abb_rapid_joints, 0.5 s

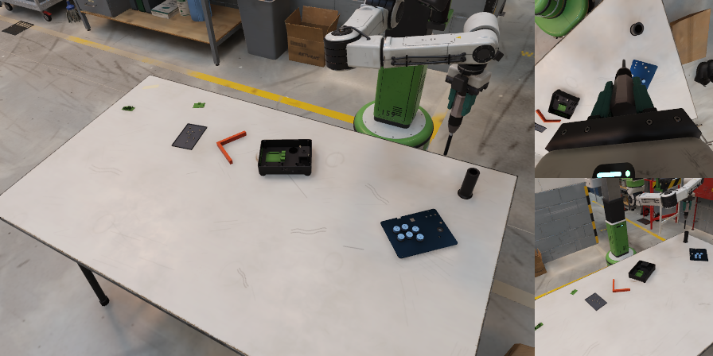R joints 4 97 -79 106 -80 98 -54, 592 324 1137, 0 1 -100, 37 93 1, 33. Torso joints 453. Base. Camera 1645 388 1897, -56 -40 -73, -50 86 -9
MoveAbsJ [3.5,97.4,-79.3,106.3,-79.8,97.7,-54.0], vmax, fine, tool0;
g_MoveTo 32.9;
Set_torso [452.7];
Set_base [0.0,0.0,0.0];

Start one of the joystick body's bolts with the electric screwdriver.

MoveAbsJ [23.5,99.2,-76.7,116.3,-75.7,97.4,-63.2], vmax, fine, tool0;
g_MoveTo 0.0;
